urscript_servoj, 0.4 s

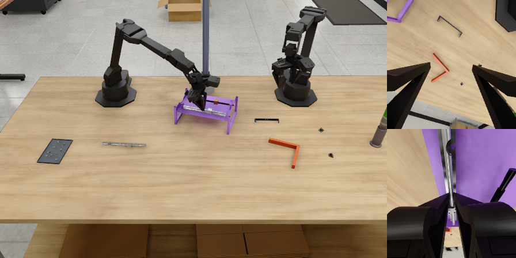R joints 59 22 85 5 53 -16, 314 -15 104, 11 32 -94, -96 30 -2, 6. L joints 30 -10 98 -3 91 58, 336 326 241, 5 3 -100, -47 88 0, 66. Camera 1519 -42 956, -78 -1 -63, -1 100 -1
servoj([1.0357, 0.3804, 1.4906, 0.0788, 0.9337, -0.2745]) # right
rq_move(233) # right
servoj([0.5149, -0.1766, 1.7105, -0.0491, 1.5812, 1.0041]) # left
rq_move(0) # left

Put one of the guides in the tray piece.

servoj([1.0358, 0.3802, 1.4964, 0.0746, 0.9273, -0.2663]) # right
rq_move(255) # right
